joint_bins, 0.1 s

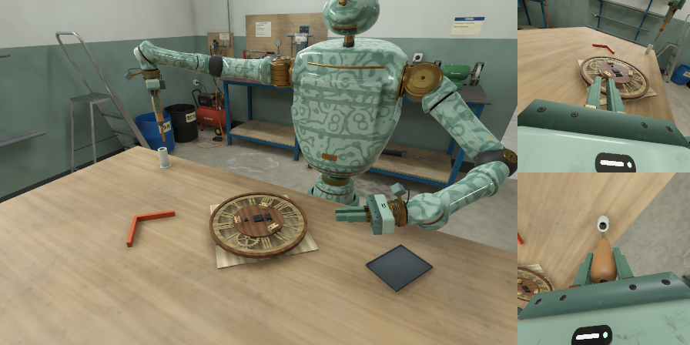R joints 94 91 -70 70 132 -131 -114, 354 -684 272, 0 0 -100, -63 -78 1, 34. L joints 34 52 -47 100 -50 39 -102, 498 137 129, 35 -92 -16, -94 -35 0, 12. Torso joints 287. Base. Camera 1099 246 578, -75 -45 -49, -51 86 -1

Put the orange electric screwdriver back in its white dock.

127 127 127 125 125 132 124 56 128 128 128 128 128 128 128 27 128 128 128 128
